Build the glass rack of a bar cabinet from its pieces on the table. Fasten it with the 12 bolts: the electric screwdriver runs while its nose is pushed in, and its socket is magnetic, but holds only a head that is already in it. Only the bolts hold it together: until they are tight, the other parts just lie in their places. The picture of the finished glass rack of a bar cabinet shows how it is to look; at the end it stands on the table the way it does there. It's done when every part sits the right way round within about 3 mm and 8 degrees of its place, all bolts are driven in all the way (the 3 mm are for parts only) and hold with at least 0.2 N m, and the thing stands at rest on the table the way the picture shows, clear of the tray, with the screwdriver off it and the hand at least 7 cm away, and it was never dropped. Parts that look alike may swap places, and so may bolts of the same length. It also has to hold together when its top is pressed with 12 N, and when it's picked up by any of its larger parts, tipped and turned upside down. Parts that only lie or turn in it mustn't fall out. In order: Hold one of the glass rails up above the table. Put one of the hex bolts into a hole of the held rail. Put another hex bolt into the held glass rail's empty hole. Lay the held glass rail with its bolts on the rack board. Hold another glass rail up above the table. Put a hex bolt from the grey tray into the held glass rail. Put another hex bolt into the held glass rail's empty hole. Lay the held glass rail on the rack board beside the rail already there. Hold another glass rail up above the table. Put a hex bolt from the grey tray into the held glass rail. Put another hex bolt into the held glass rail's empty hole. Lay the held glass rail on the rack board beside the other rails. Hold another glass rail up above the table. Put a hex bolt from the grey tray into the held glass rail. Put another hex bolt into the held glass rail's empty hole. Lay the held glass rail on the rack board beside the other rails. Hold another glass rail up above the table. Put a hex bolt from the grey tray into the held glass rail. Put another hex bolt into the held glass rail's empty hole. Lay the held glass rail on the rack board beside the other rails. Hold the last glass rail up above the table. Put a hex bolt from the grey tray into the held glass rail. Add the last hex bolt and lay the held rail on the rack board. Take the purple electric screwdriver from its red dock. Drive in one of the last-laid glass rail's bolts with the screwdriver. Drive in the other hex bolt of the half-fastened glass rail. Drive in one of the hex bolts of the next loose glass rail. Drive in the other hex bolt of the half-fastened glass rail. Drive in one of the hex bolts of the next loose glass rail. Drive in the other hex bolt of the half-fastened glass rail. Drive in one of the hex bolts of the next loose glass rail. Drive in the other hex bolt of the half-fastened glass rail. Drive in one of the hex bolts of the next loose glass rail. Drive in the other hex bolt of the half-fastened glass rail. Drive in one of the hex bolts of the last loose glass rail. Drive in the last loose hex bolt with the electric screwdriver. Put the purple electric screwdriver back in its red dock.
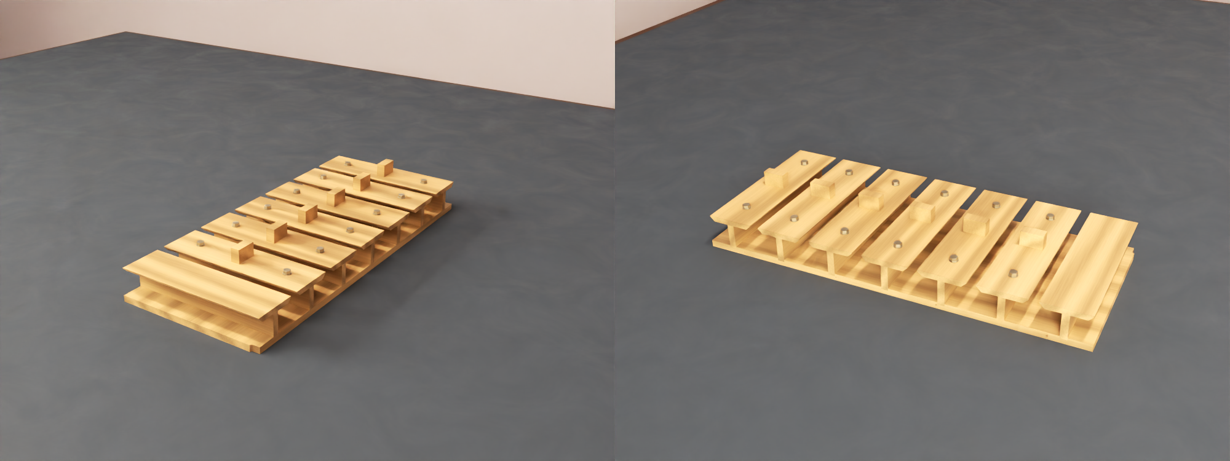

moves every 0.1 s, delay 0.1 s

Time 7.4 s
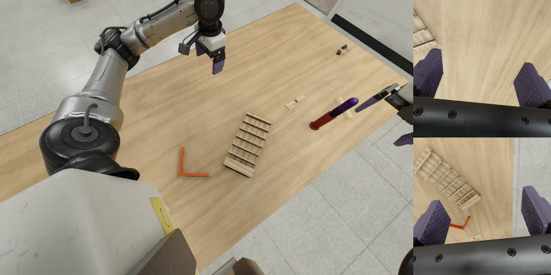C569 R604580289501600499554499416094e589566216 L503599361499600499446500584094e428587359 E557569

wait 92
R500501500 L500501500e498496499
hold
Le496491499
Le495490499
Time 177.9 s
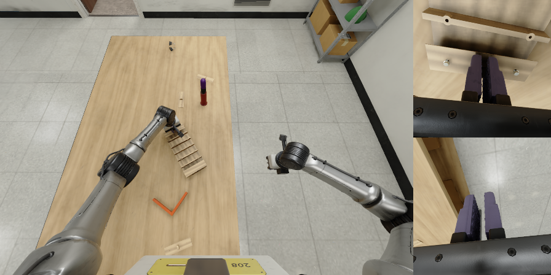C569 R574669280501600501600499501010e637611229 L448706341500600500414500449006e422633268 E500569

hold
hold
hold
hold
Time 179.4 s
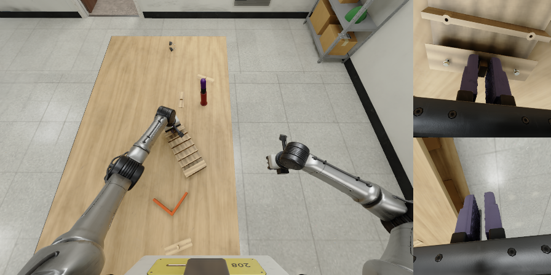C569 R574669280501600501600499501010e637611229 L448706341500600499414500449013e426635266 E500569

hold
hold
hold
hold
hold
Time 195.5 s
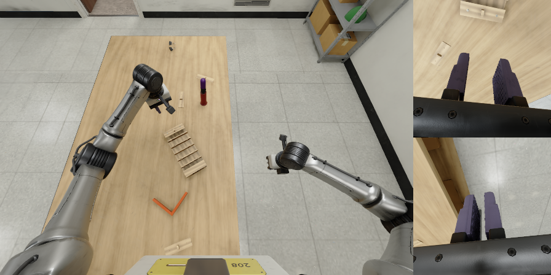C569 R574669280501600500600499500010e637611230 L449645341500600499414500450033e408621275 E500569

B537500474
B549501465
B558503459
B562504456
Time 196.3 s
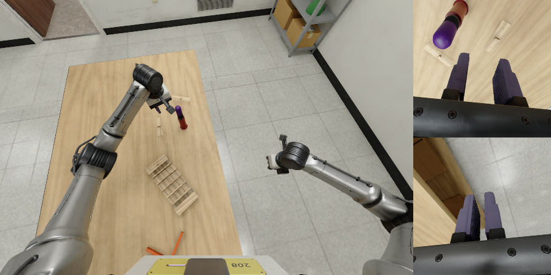C569 R581667283501600501600499497010e642609229 L457643347500600499412500452033e414619281 E500568

B526506480
B512503490
hold
hold
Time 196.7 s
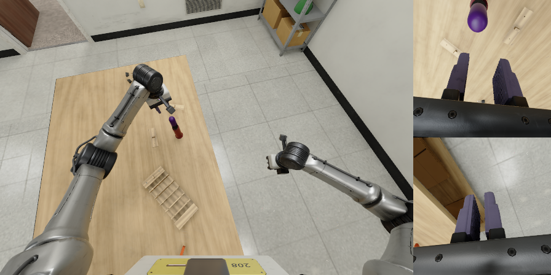C569 R578665279501600501600499500010e641607228 L453641341500600499414499450033e412617274 E500568

hold
hold
hold
L500500500
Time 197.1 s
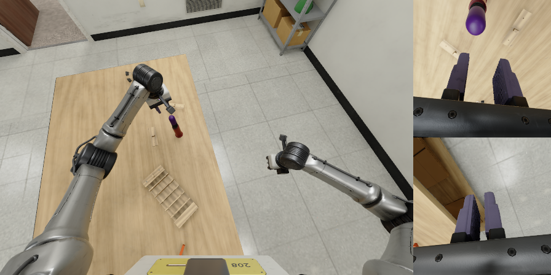C569 R577670282501600501600499501010e640612231 L451646342500600499414500449033e411621275 E500569

hold
hold
hold
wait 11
L499501500500501500500
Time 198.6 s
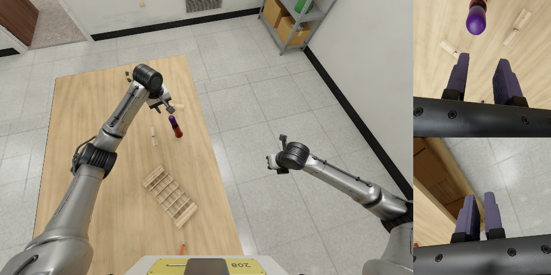C569 R578665280501600501600499500010e640607229 L453641341500600499414500450033e411617274 E500569

L497505500500505500500e492496500
L493510499500510500500e486493499
L487517498500518500500
L483523496500525500500
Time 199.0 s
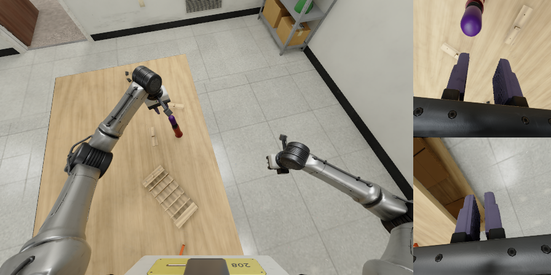C569 R578665280501600501600499500010e640607229 L450645341500600499407500463033e407615273 E500569

L480531494500533500500
L477536493500538500500
L475539493500541500500
L475540493500542500500
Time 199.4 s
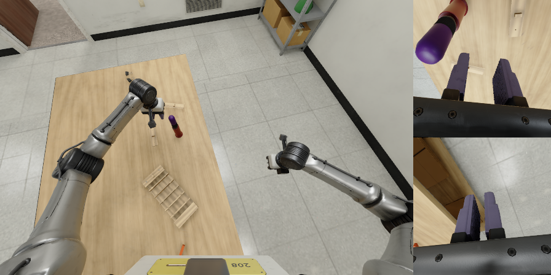C569 R578665280501600501600499500010e640607229 L441659339500600499401500515033e399616268 E500569

L474542492500542500500
L473542492500542500500
L474540493500542500500
L476538495500541500500
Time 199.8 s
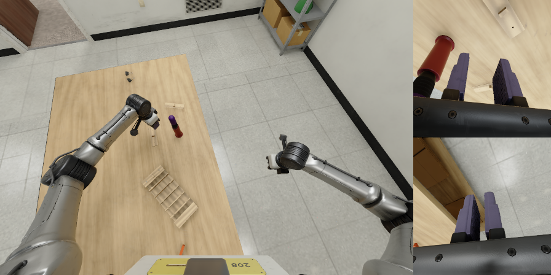C569 R578665280501600501600499500010e640607229 L430677336500600500428500569033e394617263 E500569

L479536496500536500500
L481535496500530500500
L485530497501523500500
L490524498501516500500
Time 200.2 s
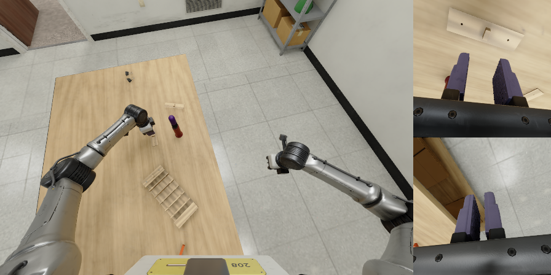C569 R578665280501600501600499500010e640607229 L422692334500600500465500594033e394619261 E500569

L496515499500508500500
L499509499
L500504500
hold
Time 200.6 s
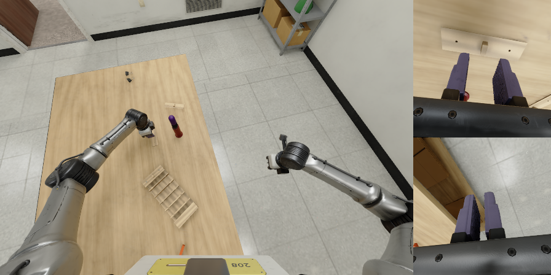C569 R578665280501600501600499500010e640607229 L421696334500600500472500596033e396620261 E500569

hold
hold
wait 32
L500502500500500500496
L500506500
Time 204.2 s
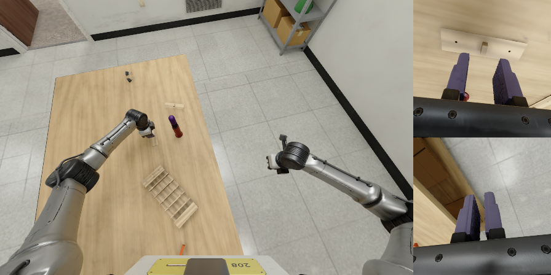C569 R578665280501600501600499500010e640607229 L421697334500600500471500596033e396620261 E500569

L501512500500501501500
L500519499500501501506
L500521499
L500519499
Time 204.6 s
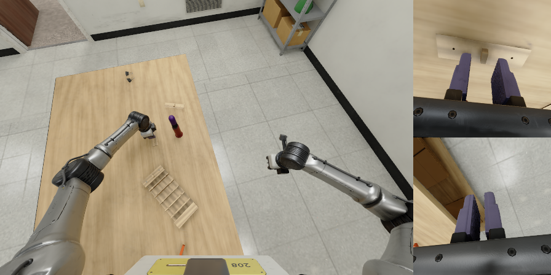C569 R578665280501600501600499500010e640607229 L421703333499600500472500596029e400623262 E500569

L501514500
L500509501
L500505501
hold
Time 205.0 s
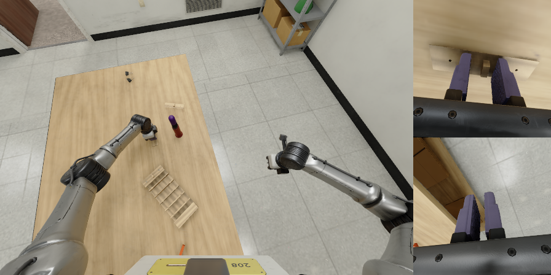C569 R578665280501600501600499500010e640607229 L421708334499600500472500596029e403624263 E500569

hold
L499500500500500500470
hold
hold
hold
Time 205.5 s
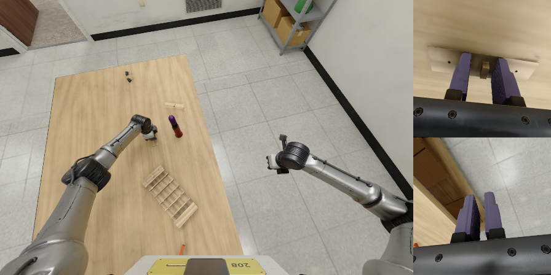C569 R578665280501600501600499500010e640607229 L421708334499600500472500596022e403624263 E500569

hold
hold
hold
hold
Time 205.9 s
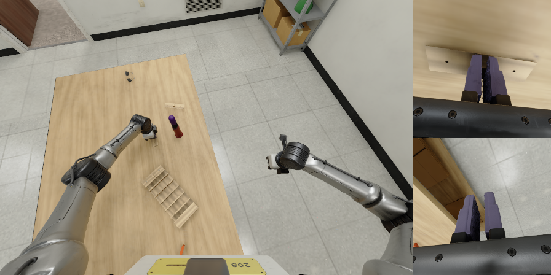C569 R578665280501600501600499500010e640607229 L420708334499600500472500596006e403624263 E500569

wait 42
L500497499
L500493499
L497487499500502500500
L492480499500505500500
L489472495500511500500
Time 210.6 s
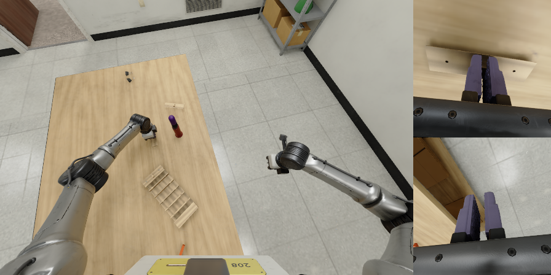C569 R578665280501600501600499500010e640607229 L420704333499600500474499597006e398622261 E500569

L489464490500517500500
L495461484499523500500
L504461480499527500500
L517465478499530499500
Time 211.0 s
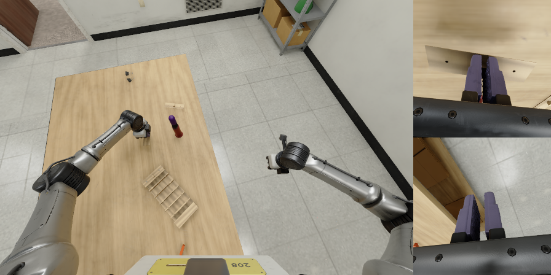C569 R578665280501600501600499500010e640607229 L417689328499600501501499600006e385615256 E500569

L529469477499531499500
L537472477499531499500
L542474479500530500500
L544475480500529500500e502493509
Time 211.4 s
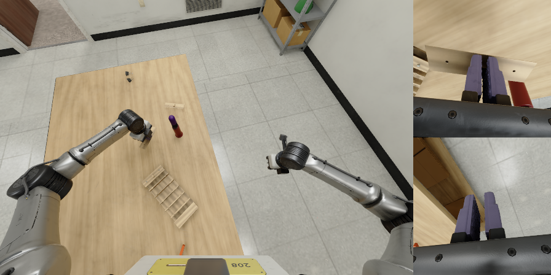C569 R578665280501600501600499500010e640607229 L429676318500600501544500590006e381611255 E500569

L546476481499529499500
L547478483499527499500
L550482483500525500500
L553485484500523500500
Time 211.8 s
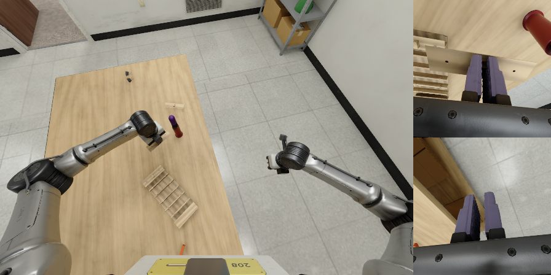C569 R578665280501600501600499500010e640607229 L448666310500600501576499565006e385610261 E500569

L554488486500521500500
L553492488499518500500
L552496489499515500500
L548499491500513499500
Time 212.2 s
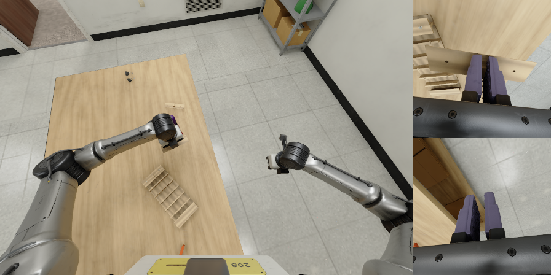C569 R578665280501600501600499500010e640607229 L471662304500600500591500540006e399613270 E500569

L542500493500511499500
L532501496500507500500
L523501497500504500500
L512502498500503500500
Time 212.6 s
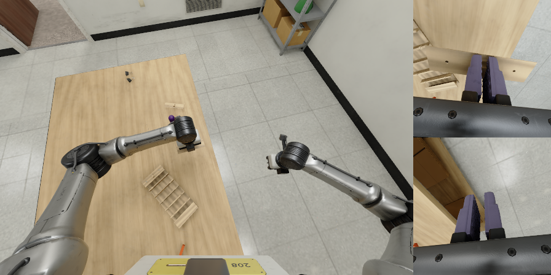C569 R578665280501600501600499500010e640607229 L487662302500600500596500527006e410616275 E500569

L504501499
hold
hold
hold
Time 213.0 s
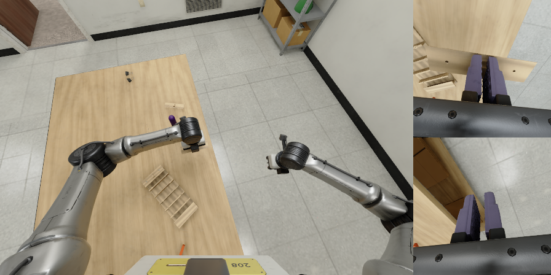C569 R578665280501600501600499500010e640607229 L489662301501600500597499526006e411616275 E500569

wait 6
B499500501
B496499505
B491498510
B487497515
B482496519
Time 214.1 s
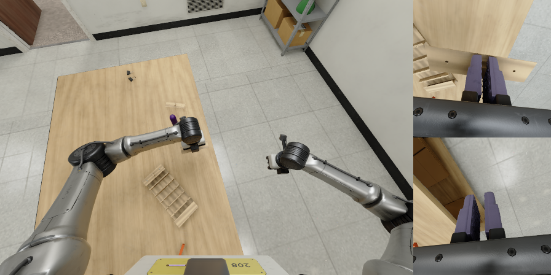C569 R577669281501600501600499502010e640611231 L487667301501600500596499527006e410620271 E500569

B478495524
B473494528
B469493533
B464493537
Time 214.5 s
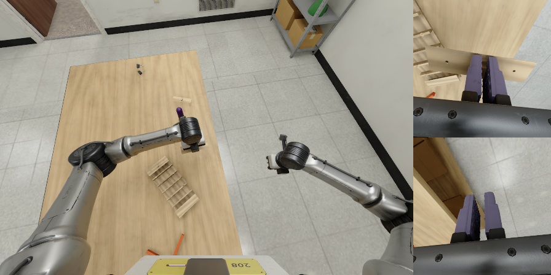C568 R572671281501600501600499501010e635613230 L482668301501600500596499527006e405621274 E500569

B459494541
B454495544
B450496548
B445497552
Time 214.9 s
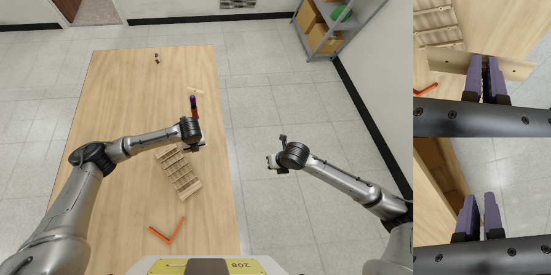C569 R570667278501600501600499503010e634610229 L481665297501600500596499528006e403618264 E500569

B441498555
B437501557
B435504559
B432507561
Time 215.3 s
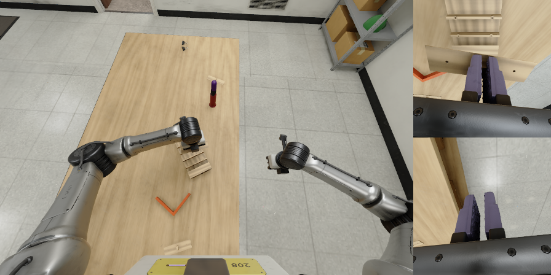C569 R569668278501600501600499505010e633610230 L479665295501600500595499531006e401619259 E500569

B429510563
B427514564
B427518565
B427522566
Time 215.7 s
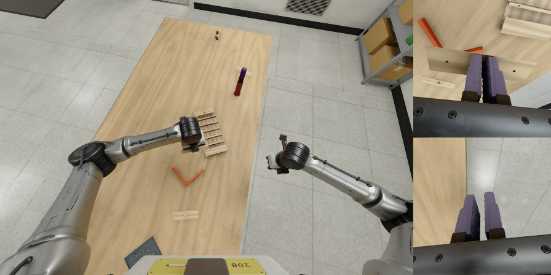C569 R566669277501600500600499505010e629611229 L476667294501600500595499531006e397620257 E500569

B428525566
B429528566
B432532565
B435535565
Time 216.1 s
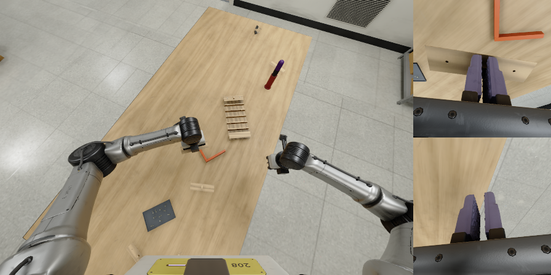C568 R566667277501600500600499505010e628609229 L476665295501600500595499530006e396618259 E500569

B438536563
B441537562
B446539559
B451540557
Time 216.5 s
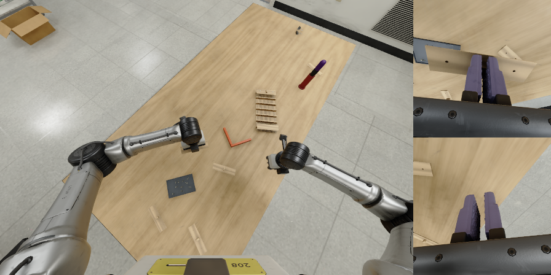C569 R569666279501600500600499505010e632608232 L479664295501600500595499531006e399617260 E500569

B455539555
B459538552
B464536548
B468534545
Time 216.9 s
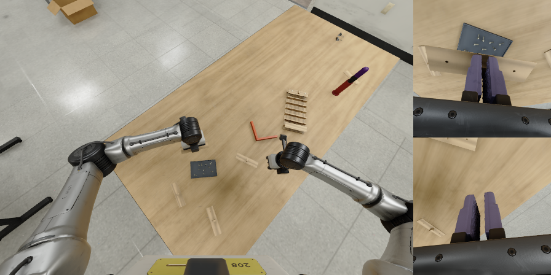C569 R572667279501600500600499503010e634609231 L482664297501600500596499529006e402618265 E500569

B473532542
B477530538
B481526533
B484523528
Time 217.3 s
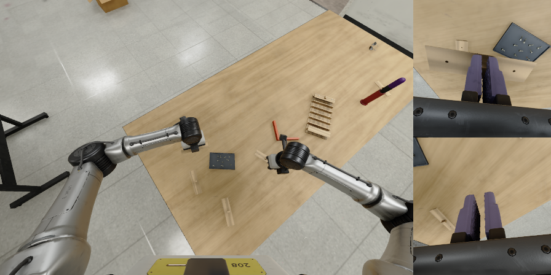C568 R570669282501600501600499502010e632611232 L481666302501600500596499527006e401619272 E500569

B487519524
B489516520
B492512515
B495508510
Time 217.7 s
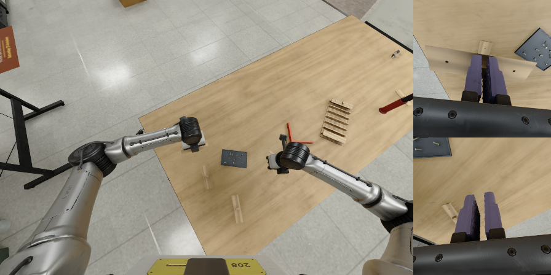C568 R574668282501600501600499501010e637610232 L485665303501600500596499526006e407618275 E500569

B498504505
hold
hold
hold
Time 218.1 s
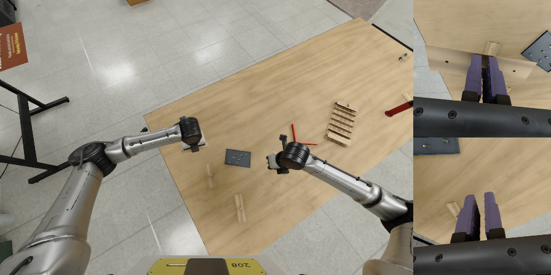C568 R577667284501600501600499500010e639609233 L488665306501600500597499525006e410618280 E500569

hold
hold
hold
hold
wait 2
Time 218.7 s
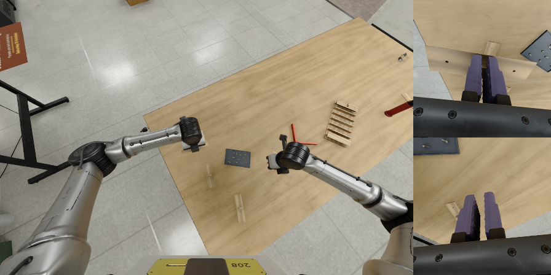C568 R576667284501600501600499500010e639609233 L488665306501600500597499525006e410618280 E500569

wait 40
R498502502500497500500
R496505504500492501500
R491510508500483503500
R486515512499474504500
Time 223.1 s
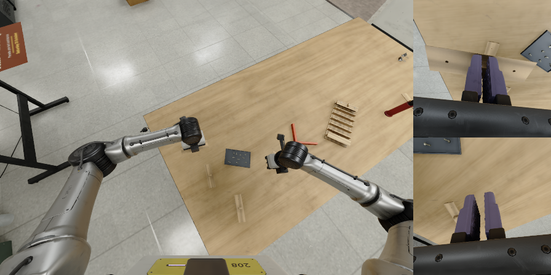C568 R575669286499600501599501512010e638611234 L488665306501600500597500525006e410618280 E500569

R482521517500465505500
R479526520501458506500
R478529521502455507500
R478529521503454507500
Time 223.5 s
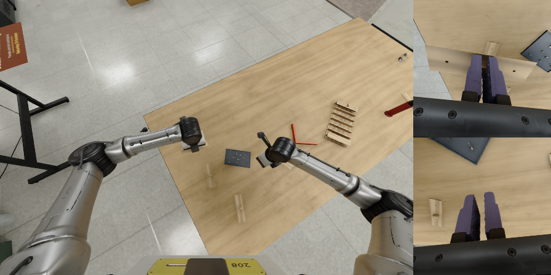C568 R566680294491600498576508564010e631617242 L488665306500600500597500525006e410618280 E500569

R479529520504454507500
R479529520505453508500
R480528519506455508500
R481527518507458508500
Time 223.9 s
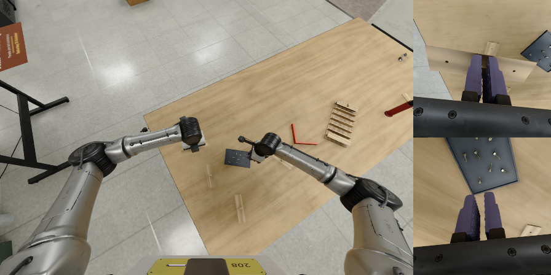C568 R557692302482598496519508598010e622622250 L488665306500600500597500525006e410618280 E500569

R484525515506464507500
R487523513505472505500
R491518508504482503500
R495512504503491502500
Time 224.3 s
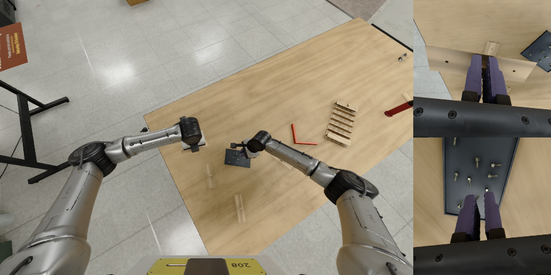C568 R551702307476597494477500597010e614625256 L488665306500600500597500525006e410618280 E500569

R499507501
R500503500500499500500
hold
hold
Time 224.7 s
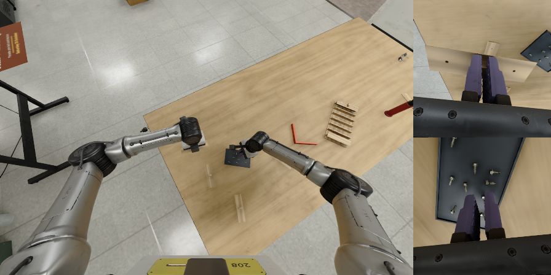C568 R551704308476597494473499596010e613626256 L488665306501600500597499525006e410618280 E500569

R500500500
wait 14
R499501500
R495505499
R492509497500499501500
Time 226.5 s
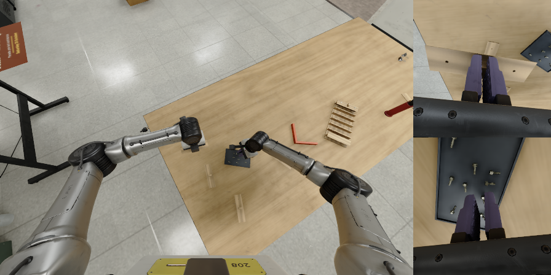C568 R550704308476597494474499596010e612627256 L488665306501600500597499525006e410618280 E500569

R490510496500498501500
R492509497
R496507499
R499506500
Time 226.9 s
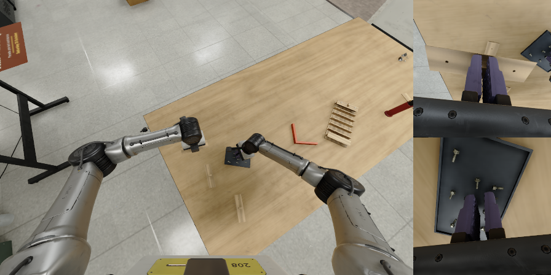C568 R547708307475597494472499596010e610629256 L488665306500600500597500525006e410618280 E500569

R500504500
R500503500
hold
R500501500500500500496
